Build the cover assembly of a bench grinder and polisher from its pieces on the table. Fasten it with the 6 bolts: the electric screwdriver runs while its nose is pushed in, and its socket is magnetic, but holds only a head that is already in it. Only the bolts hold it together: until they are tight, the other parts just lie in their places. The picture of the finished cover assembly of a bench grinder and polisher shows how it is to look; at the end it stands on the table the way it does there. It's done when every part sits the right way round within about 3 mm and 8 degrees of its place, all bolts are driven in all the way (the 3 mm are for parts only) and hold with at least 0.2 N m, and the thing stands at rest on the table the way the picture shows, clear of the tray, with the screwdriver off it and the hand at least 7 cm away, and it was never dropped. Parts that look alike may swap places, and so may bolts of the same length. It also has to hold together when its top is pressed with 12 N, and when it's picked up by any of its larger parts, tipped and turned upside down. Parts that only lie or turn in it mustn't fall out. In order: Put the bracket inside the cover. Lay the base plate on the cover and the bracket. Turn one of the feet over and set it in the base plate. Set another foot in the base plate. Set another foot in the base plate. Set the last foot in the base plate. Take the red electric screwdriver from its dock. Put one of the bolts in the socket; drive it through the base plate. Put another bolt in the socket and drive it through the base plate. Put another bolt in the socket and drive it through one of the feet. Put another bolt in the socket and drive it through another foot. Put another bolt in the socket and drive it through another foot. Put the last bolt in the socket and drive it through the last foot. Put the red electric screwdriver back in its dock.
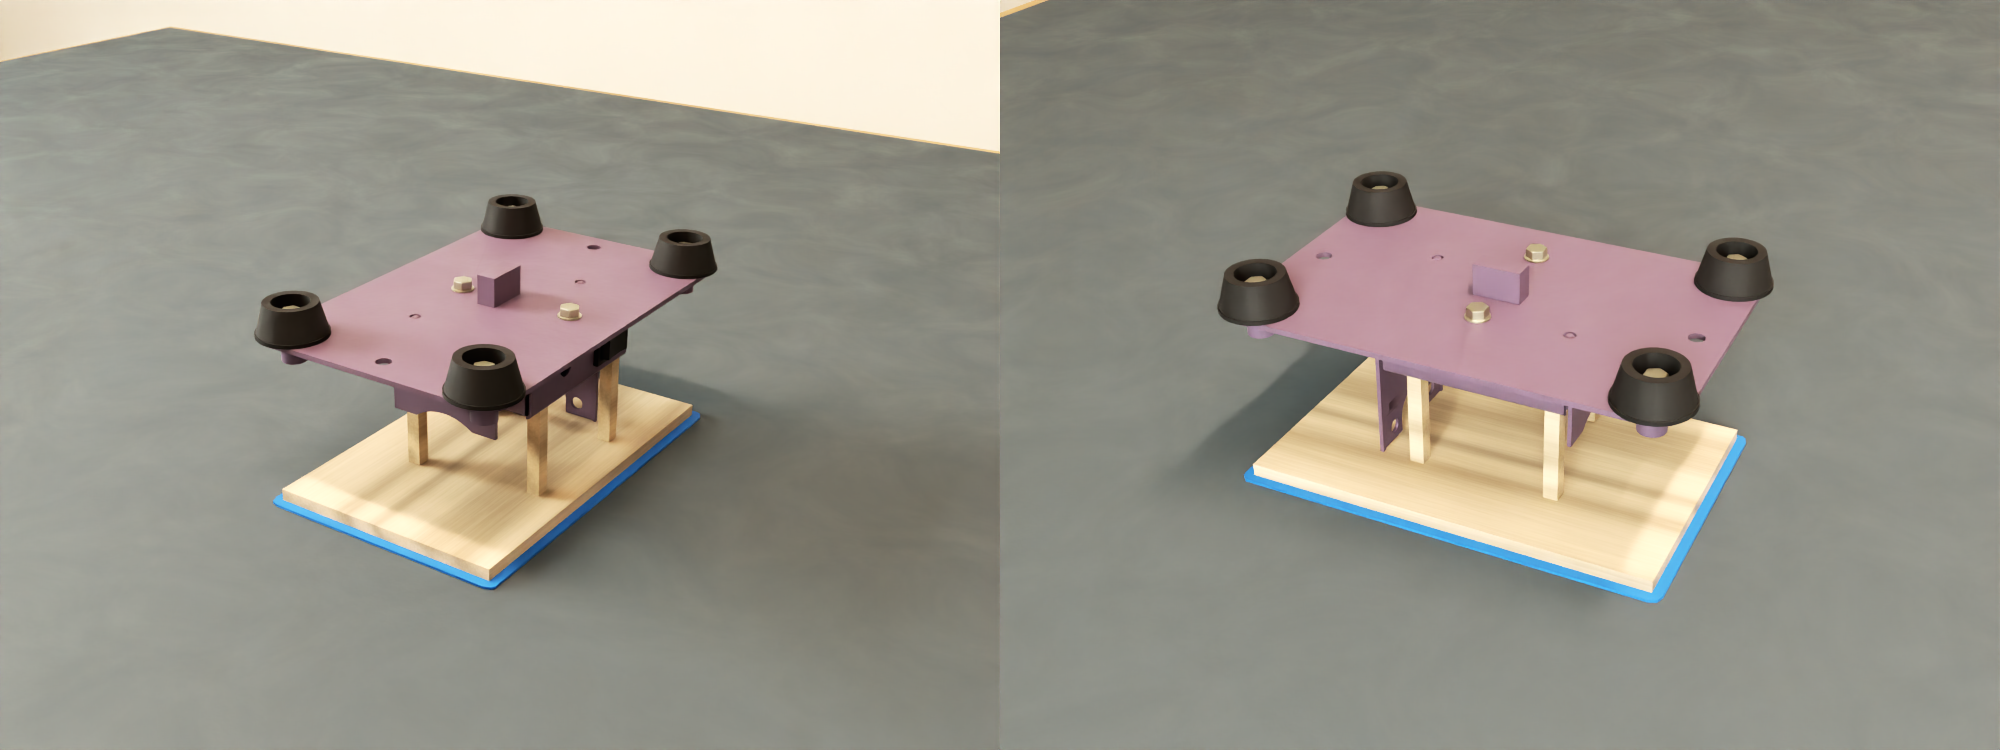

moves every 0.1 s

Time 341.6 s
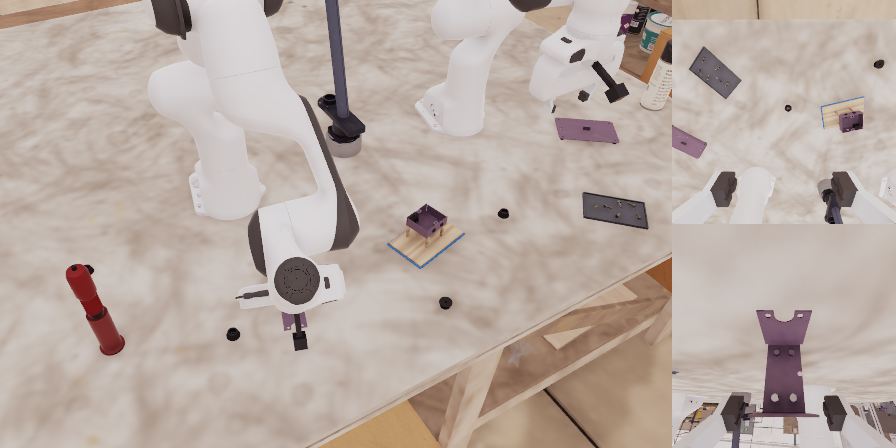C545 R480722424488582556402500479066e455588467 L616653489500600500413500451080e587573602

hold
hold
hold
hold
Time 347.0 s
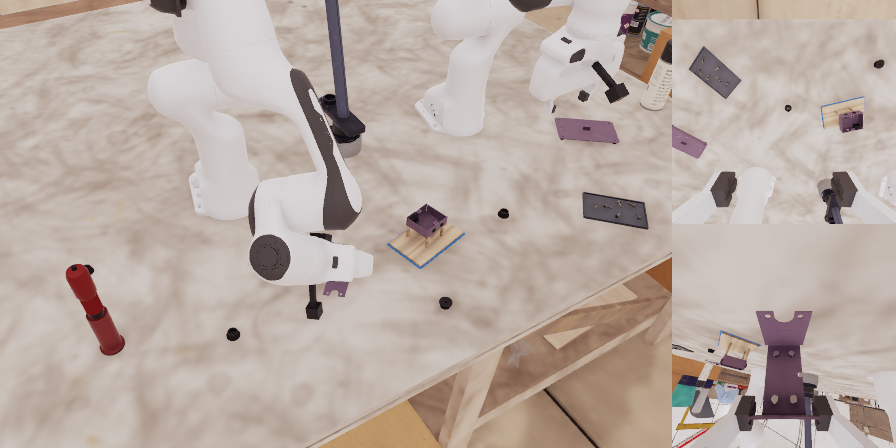C545 R501711438533572561406519528047e451583476 L616653489500600500413500451080e587573602

R524486513508515493500 L499500500
R523487514509514492500 L495502498499500501500
R523487514510513492500 L489505496498500503500
R522487514511513492500 L480509494497500506500
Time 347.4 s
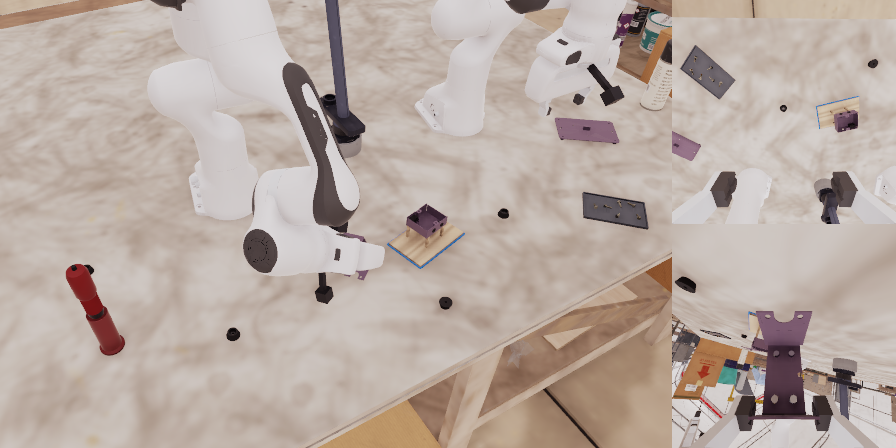C545 R511705444553559561417523550047e451581479 L612655488497600498413496451080e587573602

R522487514511512493500 L471512491496500508500
R523487514512511493500 L461516488495500510500
R524487514513511492500 L455519487494500511500
R524486514513511492500 L451519486493500512500
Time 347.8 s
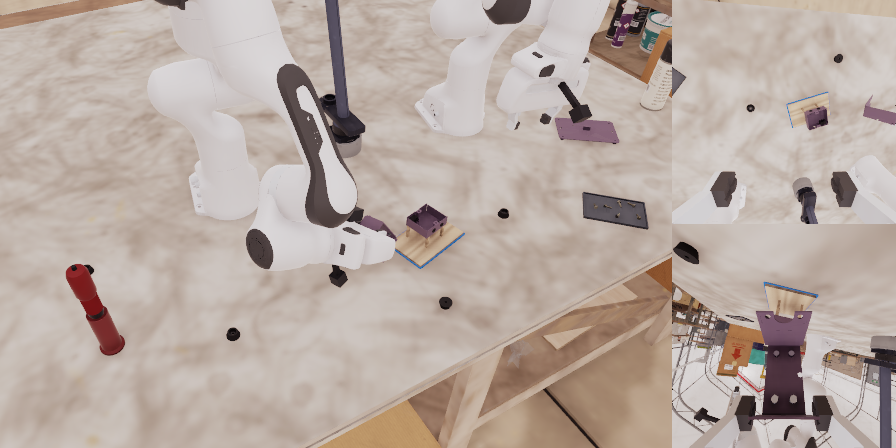C545 R521700450569541560429520568047e451581480 L595662482482598490415480452080e588573600

R523486514513510492500 L451519486493500512500
R522487514514509492500 L452519486493500512500
R522487513515508492500 L453519486493500512500
R524486514515507492500 L454518486493500513500
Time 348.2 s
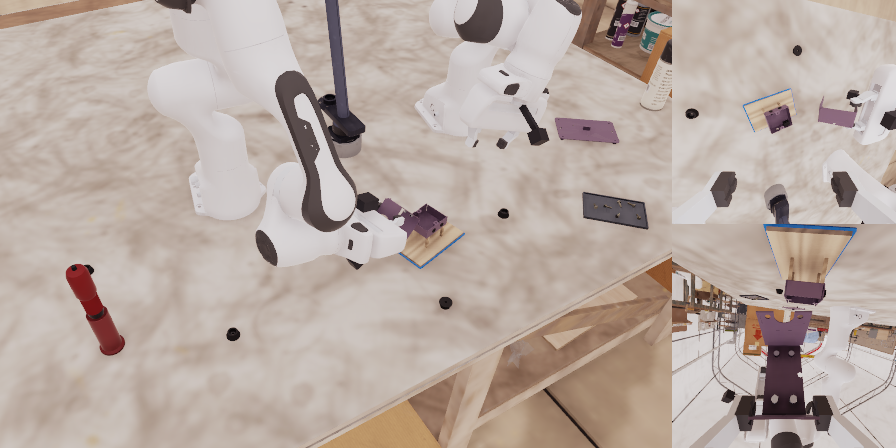C545 R531694456580521556441512580047e452581479 L574670476465592481420460455080e588573594

R523486513514507492500 L454518486493500512500
R520488512513507492500 L458516487494500511500
R517490510511506493500 L463514489495500509500
R512493507508504495500 L475510492496499507500
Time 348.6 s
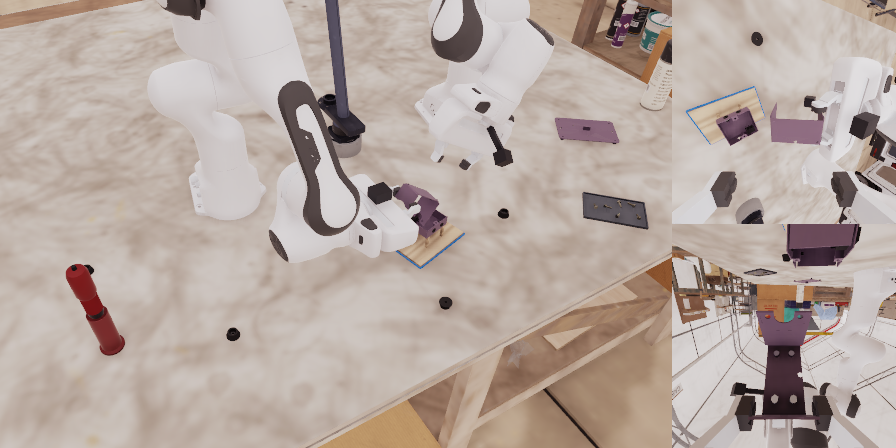C545 R540689461586503550449502586047e454583478 L557677471452584474427445459080e588574584

R508496505505502497500 L484507496497500504500
L493502497498500502500
R501499501501500500500
hold
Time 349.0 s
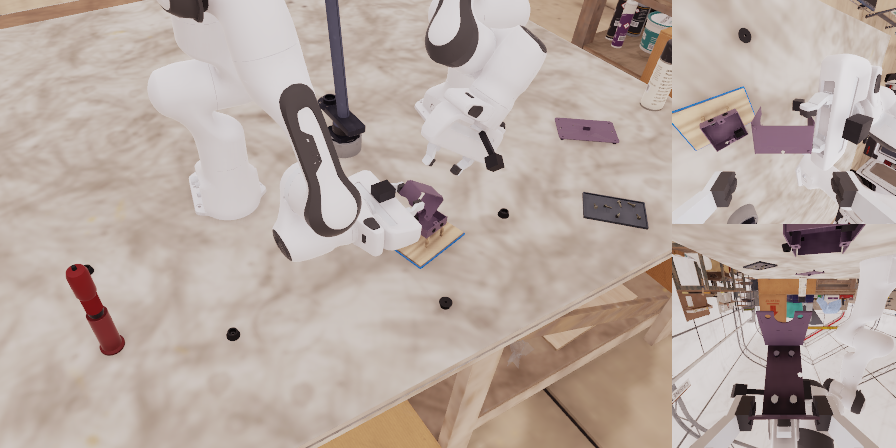C545 R541688462587501549451500587047e455583477 L554678470450582472429442460080e587575582

hold
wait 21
L500501500
L499503499
L497506498
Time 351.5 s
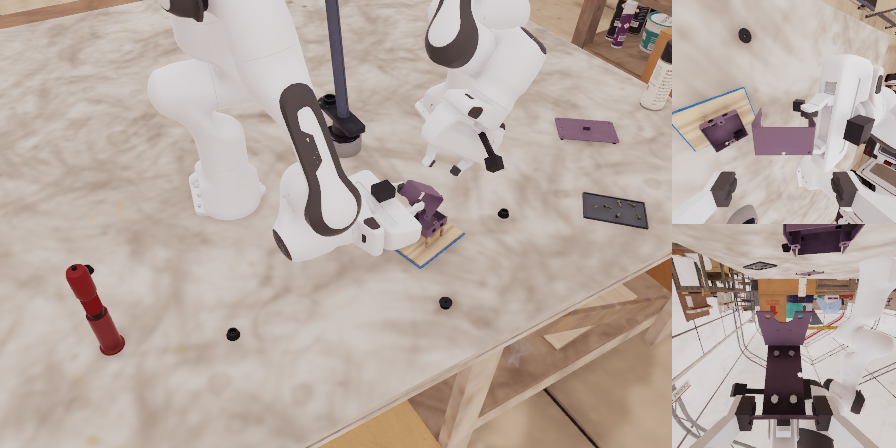C545 R541688462587501550450500587047e455583477 L554678469450582472429442460080e587575581

L494510497
L491514496
L490517495
L490517495
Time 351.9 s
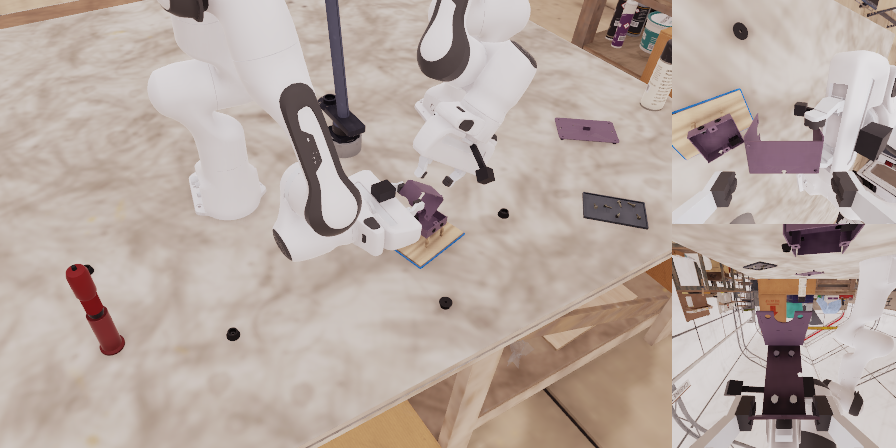C545 R541688462587501550450500587047e455583477 L550685467450582472429442460080e587577575

L492514495
L493511496
L494510497
L494509498
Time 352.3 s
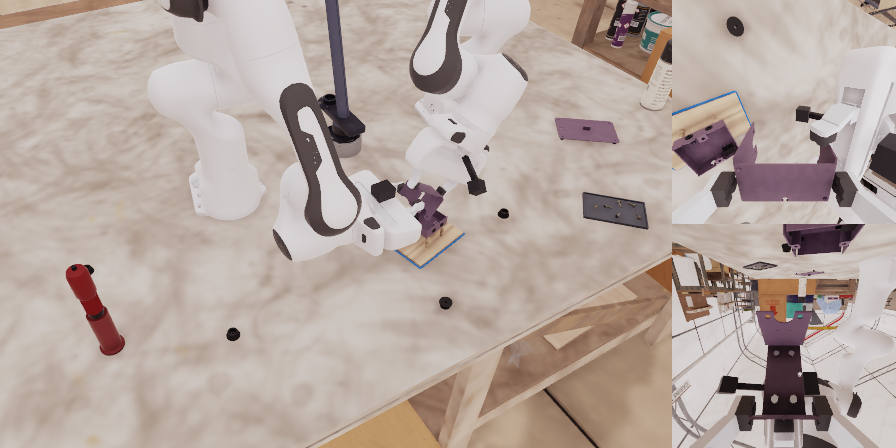C545 R541688462587501550450500587047e455583477 L547690466449582472429442460080e586579570

L495507497
L496506498
L498504499
L499502500
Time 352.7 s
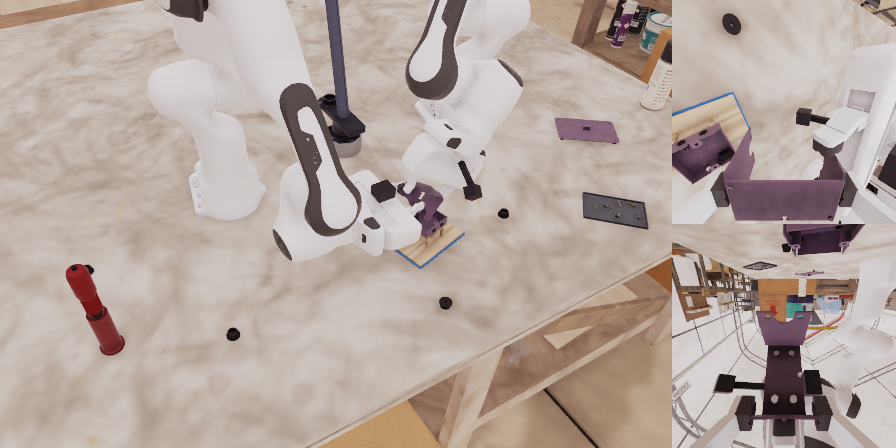C545 R541688462587501550450500587047e455583477 L546692465450582472429442460080e586580567

hold
L500500500500500500486
hold
hold
hold
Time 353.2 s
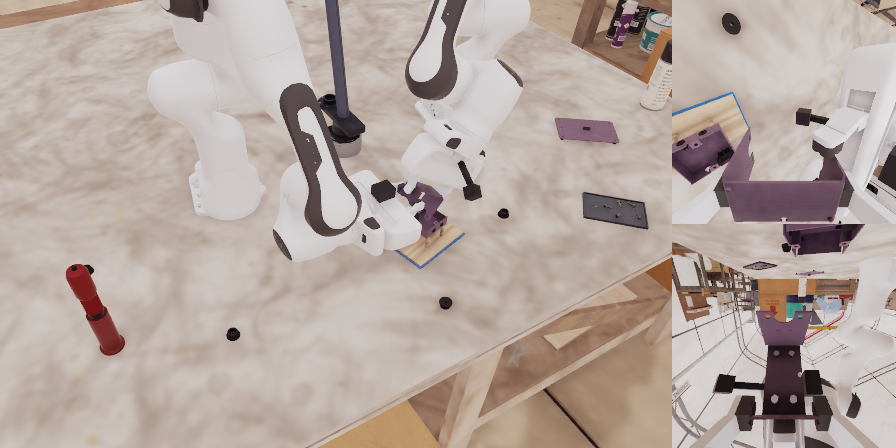C545 R541688462587501550450500587047e455583477 L546692465449582472429442460075e586580567

hold
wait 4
R499500500500500500519
hold
hold
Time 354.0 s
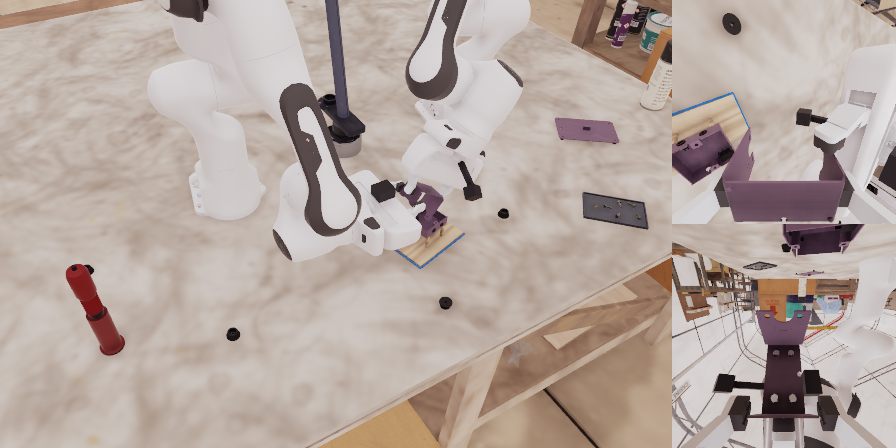C545 R541688462587501550450500587063e455583477 L546692465450582472429442460075e586580567

hold
hold
R499500499
R497500498
R493500496
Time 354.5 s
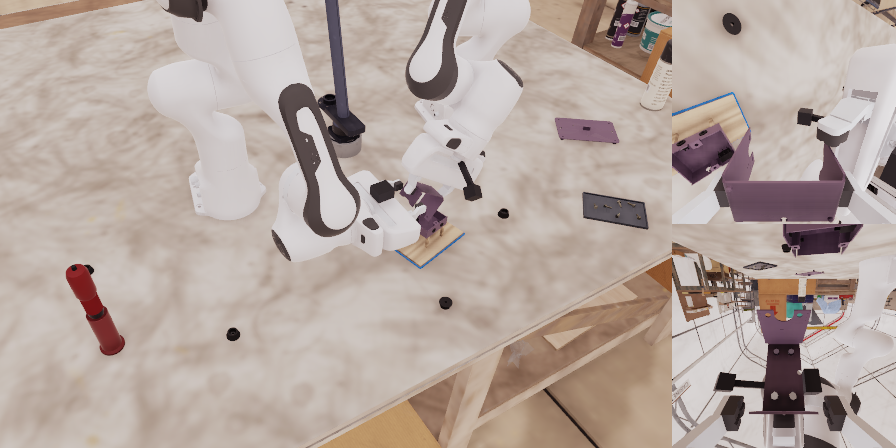C545 R540688462587501550450500587066e455583477 L546692465450582472429442460075e586580567

R489500494
R485500491
R482500491
R479500489
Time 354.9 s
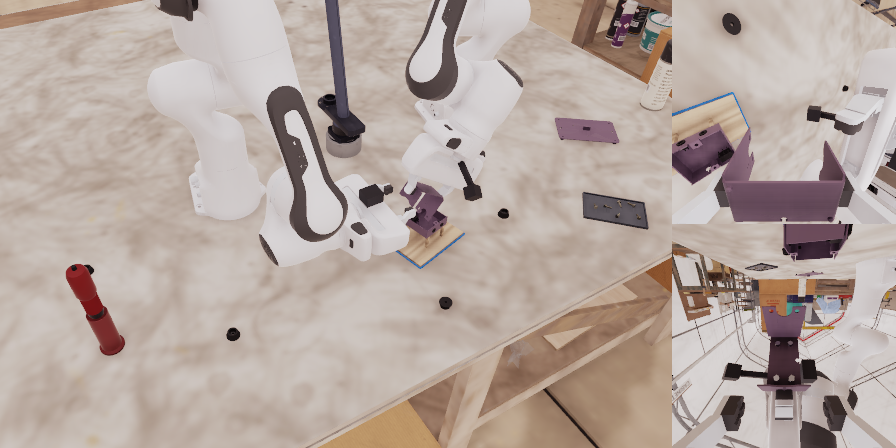C545 R534688458587501549451500587066e453583477 L546692465449582472429442460075e586580567

R478500488
R482500490
R489500494
R495500497
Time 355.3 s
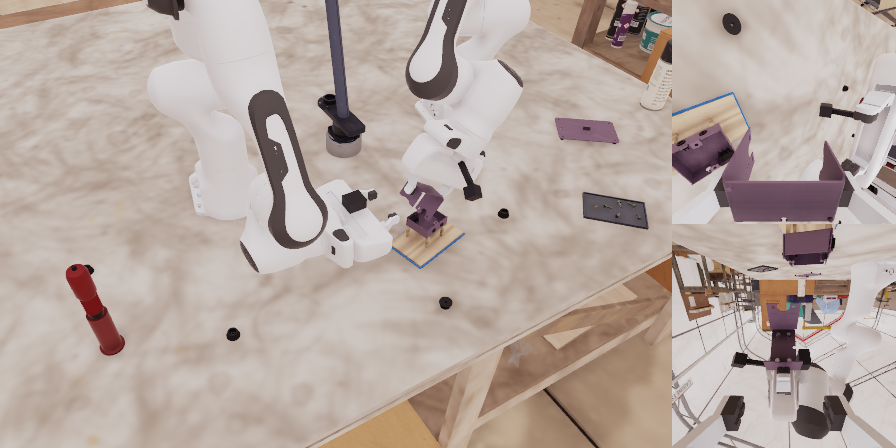C545 R527688454587501549451500587066e450582476 L546692465450582472429442460075e586580567

hold
hold
hold
L500500500
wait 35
R499500499498500500500 L500500500500501500500
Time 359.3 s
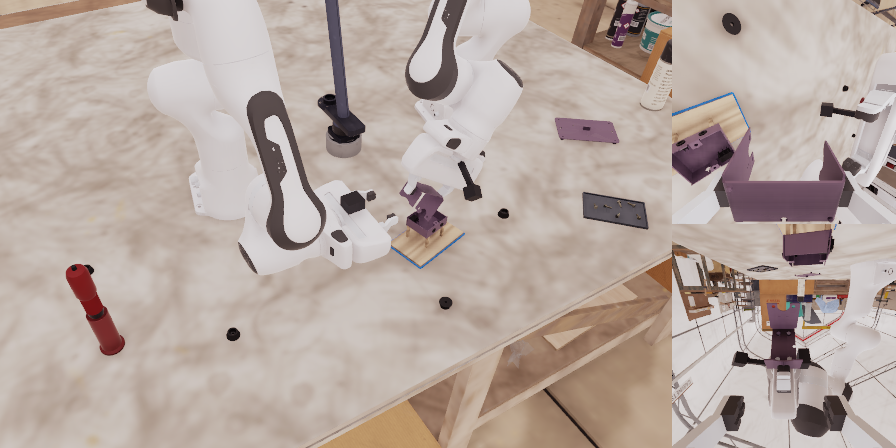C545 R526688454587501550450500587066e450583475 L546692465450582472429442460075e586580567

R499499499496499501504 L500500500499503499500
R498499500493499502500 L501501501497506497500
R497499500489498502508 L501501502496510495500
R496499499486498503500 L502502503495513493500
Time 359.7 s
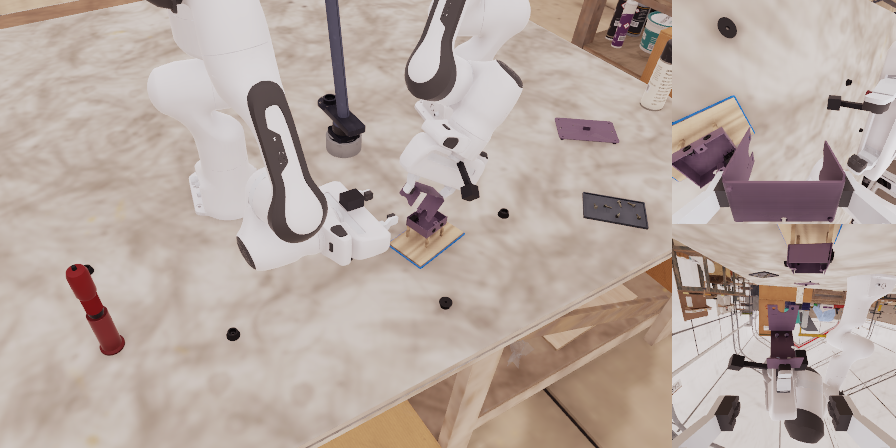C545 R525688454586508551449508586074e449581479 L546693465451583473423444469075e586580567

R496498498483497504505 L502502503494514493500
R496498498482497504500 L502502503493515493500
R496498499482497504500 L503501503493515492500
R496499500482496504500 L503501503494515492500
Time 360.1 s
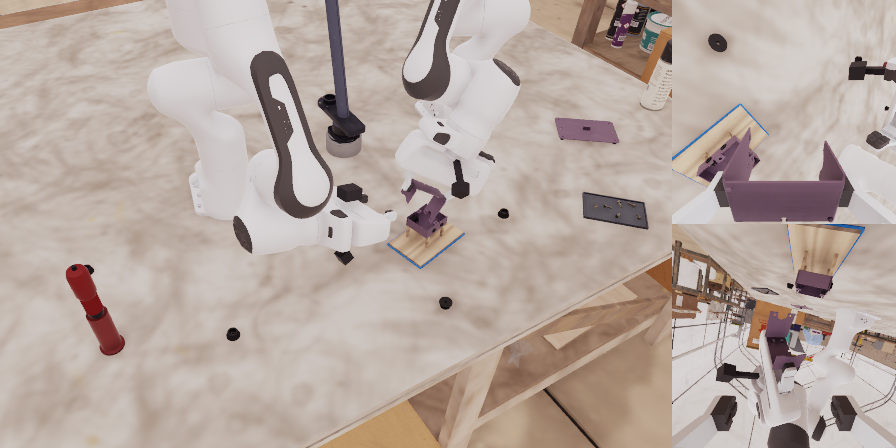C545 R523687453583525550445528579079e447577488 L547694467455586476413452493075e586580567

R496498499483496505500 L502502503494515493500
R495498499483496505500 L502502503494515493500
R495498499483495504500 L502502503494515493500
R496498499483494505500 L502502503495516493500
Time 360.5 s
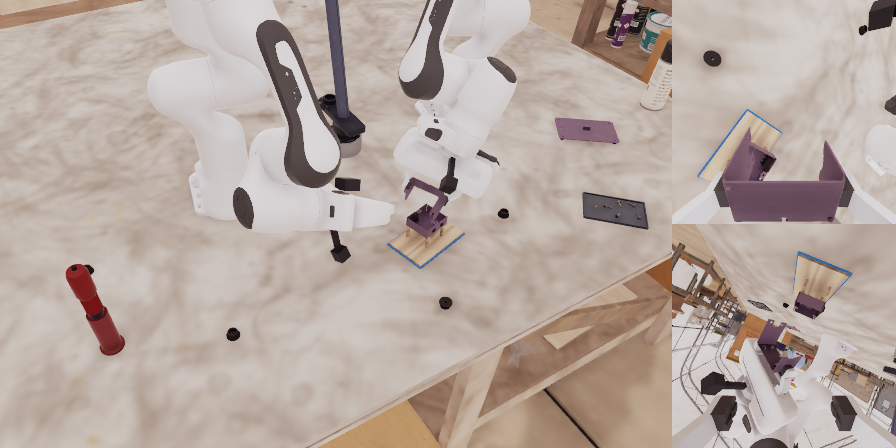C545 R521687452578542547438543565079e445575498 L548694468459589478409463518075e586580568

R495498499483493505500 L502503504495516493500
R495498499484493505500 L502502503495516493500
R495499499484492505500 L502501503495516493500
R495498499484492505500 L502501503495516493500
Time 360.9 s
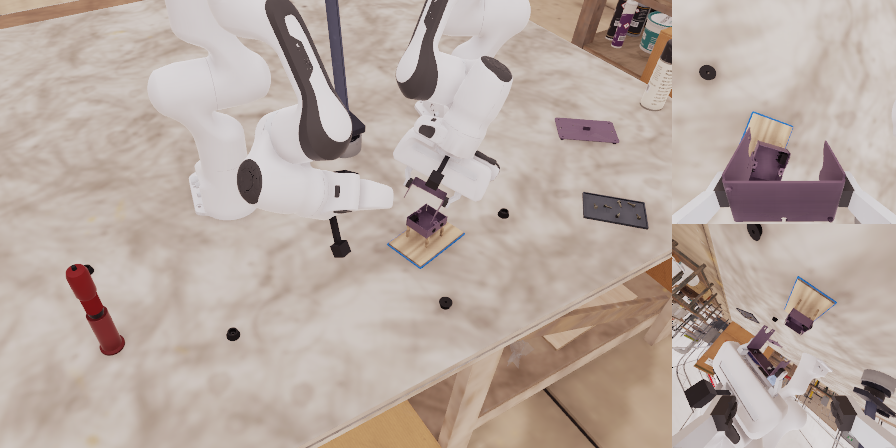C545 R519686452569558542428553545079e443573506 L549695469464591481414475544075e586580568

R495498498485492505500 L502501503496516494500
R496498498485491506500 L502501503496516494500
R496498499485490506500 L503501503496516494500
R495498499486490506500 L502501503496516494500
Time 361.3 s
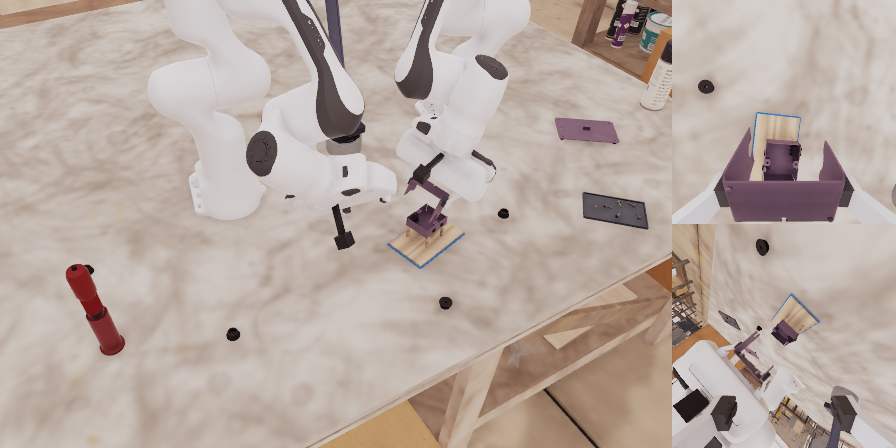C545 R517685451559572536419555522079e441573512 L550696471469594484426486566075e586579568

R494499498486490506500 L502502503497516494500
R494498499487489506500 L502502504497517494500
R495498499487489507500 L502502504497517494500
R495498498488488507500 L502502503497517494500
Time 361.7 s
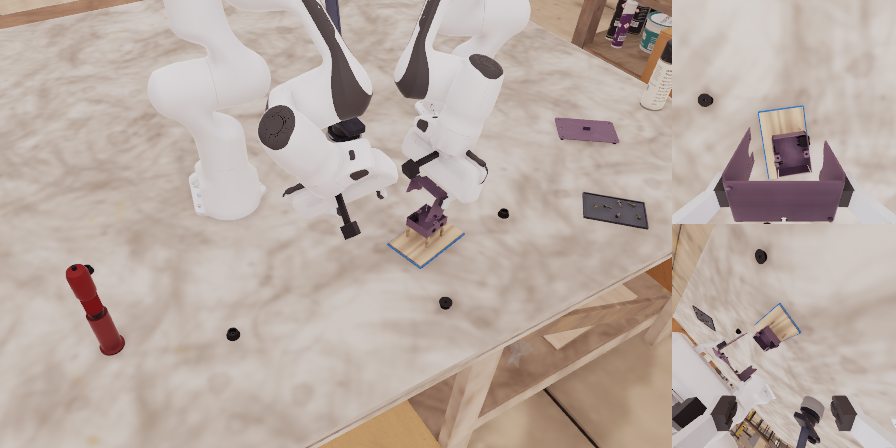C545 R514684450546584529413549497079e440573518 L551697472474595486444496583075e586579569

R495498498488488507500 L502502502498517495500
R494497498488488507500 L502502503498517495500
R495497499489487508500 L502502503498517495500
R495498498490487508500 L502502503498517495500
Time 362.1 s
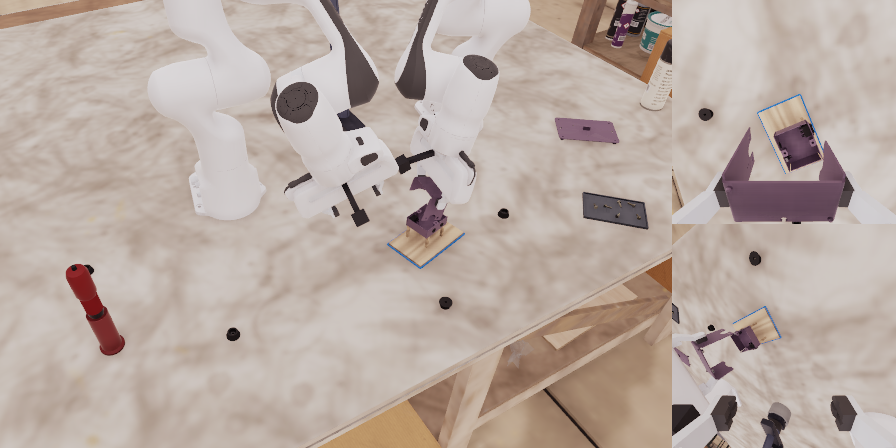C545 R512683449532592521411537472079e439574522 L551698474478597490469503595075e586579568

R495498498491487508500 L503502503498517495500
R495497498491487508500 L502501504498517495500
R495497499491487509500 L502501504499517495500
R495498499491487509500 L502501503499517495500
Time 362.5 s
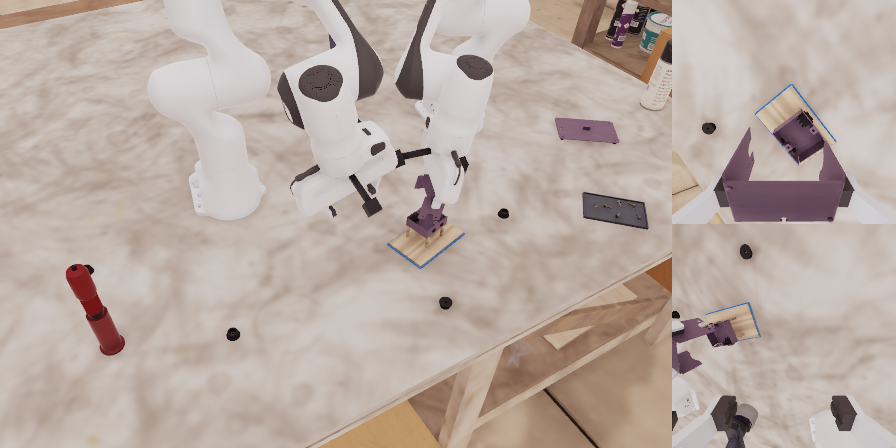C545 R510682448517598512416521450079e439574525 L552699475483598492495507600075e586579569

R494498498492486509500 L502502502499517495500
R494498498493487508500 L502502502499517496500
R495498498494489507500 L503502502500517496500
R497498499495493505500 L503501503500517496500
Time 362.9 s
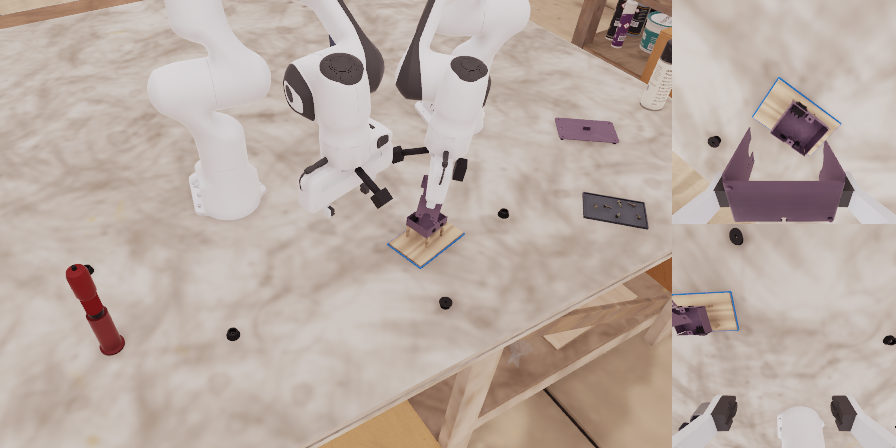C545 R507681447503600503426504433079e440575528 L554700476489599495522507597075e587580568

R499499499497496503500 L502501503500518496500
R500500500498498502500 L501501503500518496500
L501502503501517496500
R500500500500500500500 L502502504501517496500
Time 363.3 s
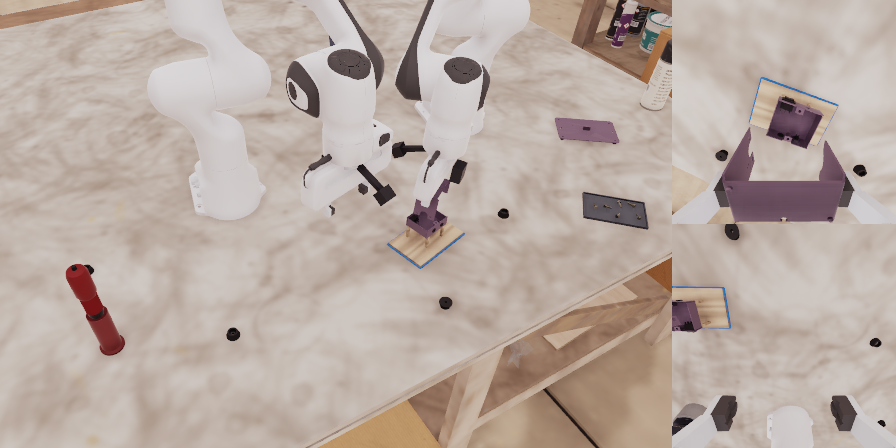C545 R507681447500600499429499430079e440575529 L554701477494600498548505587075e587580568

L503502503501518496500
L502504502500517497500
L502507502501515497500
L501510503501510498500
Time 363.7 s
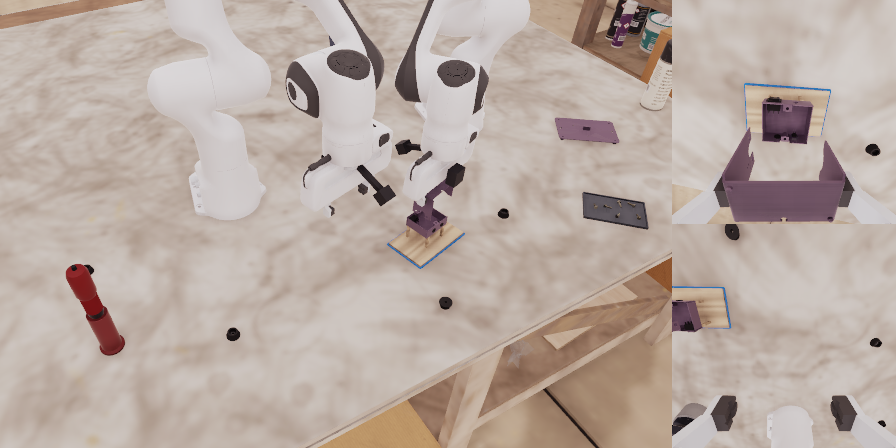C545 R507681447500600500429500430079e440575529 L555702479499600500570501572075e587580566

L501513502500505499500
L501512501
L500508500
L500503500
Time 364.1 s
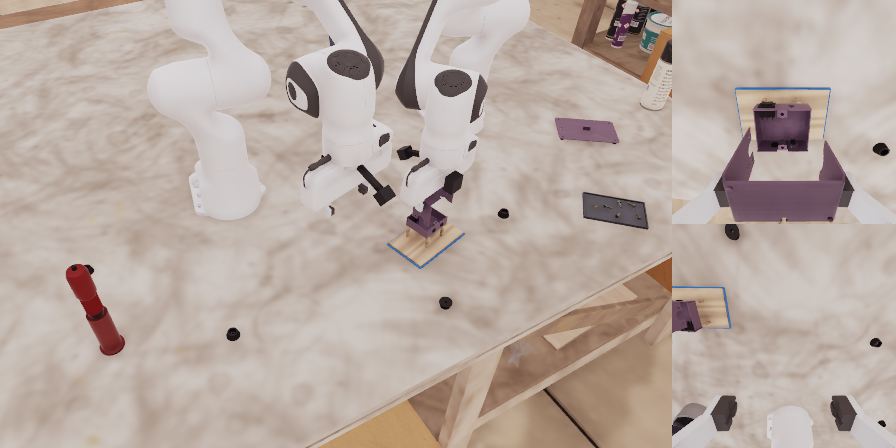C545 R507681447500600500429500430079e440575529 L556707479500600500573500569075e587582563

hold
hold
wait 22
L499501500
L499502500
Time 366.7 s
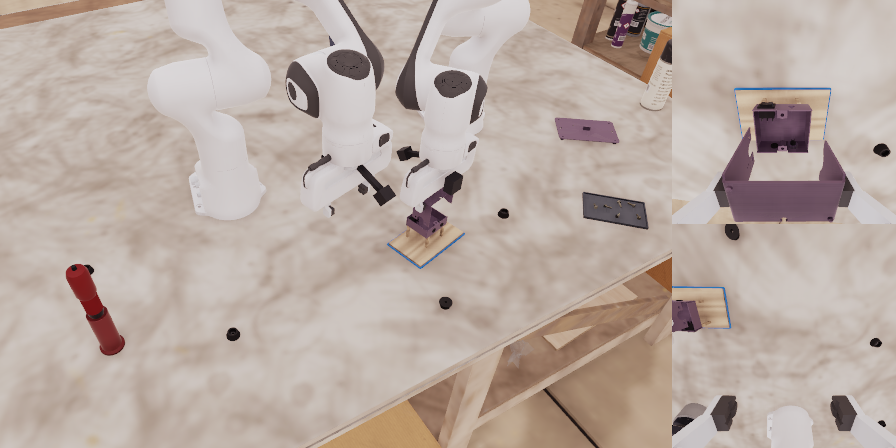C545 R507681447500600500429500430079e440575529 L555708479500600500573500569075e587582563

L499504500
L499506499
L499510500
L499514500
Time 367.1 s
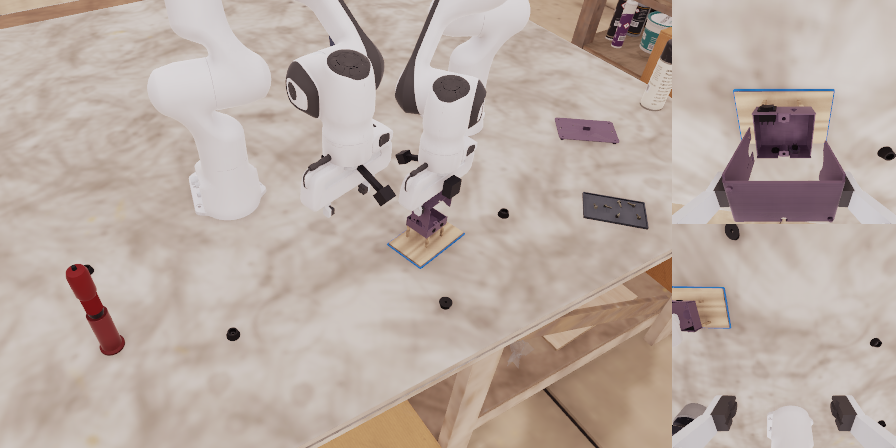C545 R507681447500600500429500430079e440575529 L555710479500600500573500569075e587583561

L500517500
L500518500
L500518500
L500518500
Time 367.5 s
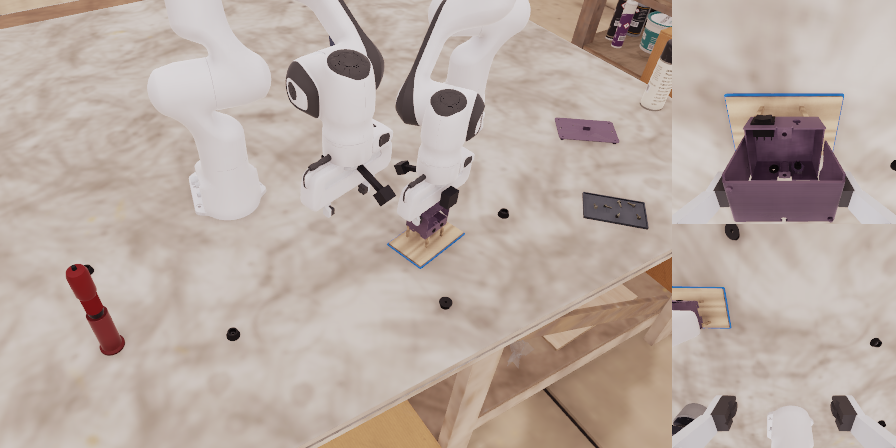C545 R507681447500600500429500430079e440575529 L555718479500600500573500569075e587586555

L501517500
L500515500
L500511501
L500507500
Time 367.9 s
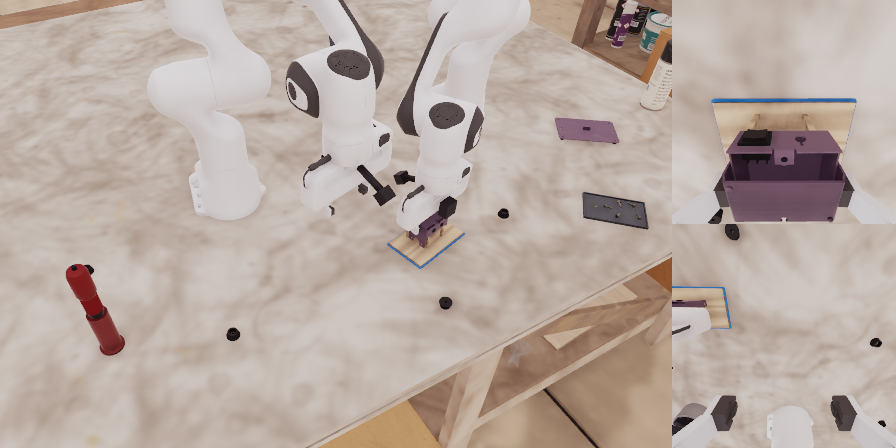C545 R507681447500600500429500430079e440575529 L555725479500600500573500569075e587590551

L500504500
L500502500
L500501500
hold
hold
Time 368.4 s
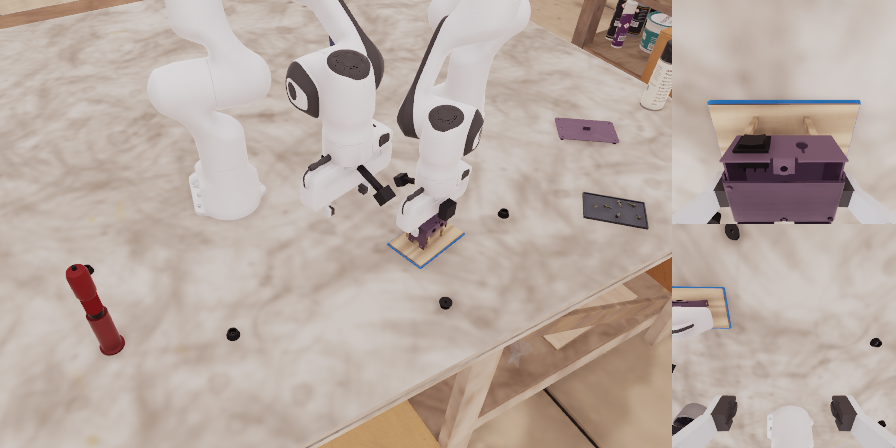C545 R507681447500600500429500430079e440575529 L555726479500600500573500569075e587590550

hold
hold
Le514502496
hold
hold
